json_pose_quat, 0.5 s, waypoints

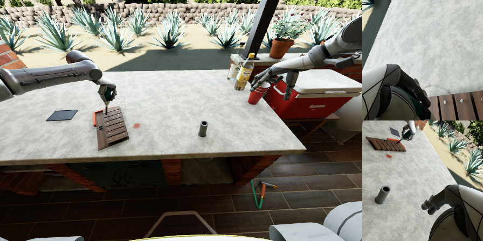R 540 -379 280, 0 0 -100, 64 77 0, 104, tips 9 -10 133, 26 112 135, 7 112 136, -11 43 71. L 737 400 133, -12 36 -93, -81 50 30, 22, tips 16 -32 133, 25 -67 135, 6 -75 136, -12 -65 131. Base. Camera 136 -5 555, 69 -3 -72, -4 -100 0
{"right": {"position": [0.540, -0.379, 0.280], "rotation": [0.001, -0.343, -0.940, 0.001], "gripper": 0.104, "thumb": [0.009, -0.010, 0.133], "index": [0.026, 0.112, 0.135], "middle": [0.007, 0.112, 0.136], "ring": [-0.011, 0.043, 0.071]}, "left": {"position": [0.737, 0.400, 0.133], "rotation": [0.031, -0.463, 0.866, 0.189], "gripper": 0.022, "thumb": [0.016, -0.032, 0.133], "index": [0.025, -0.067, 0.135], "middle": [0.006, -0.075, 0.136], "ring": [-0.012, -0.065, 0.131]}, "base": [0.000, 0.000, 0.000]}

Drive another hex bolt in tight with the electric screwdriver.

{"right": {"position": [0.539, -0.379, 0.280], "rotation": [0.001, -0.342, -0.940, -0.001], "gripper": 0.103, "thumb": [0.009, -0.010, 0.134], "ring": [-0.011, 0.044, 0.069]}, "left": {"position": [0.740, 0.396, 0.156], "rotation": [0.039, -0.470, 0.871, 0.137], "gripper": 0.007, "thumb": [0.020, -0.058, 0.123], "index": [0.024, -0.057, 0.131], "middle": [0.006, -0.059, 0.130], "ring": [-0.011, -0.062, 0.130]}, "base": [0.000, -0.001, 0.000]}
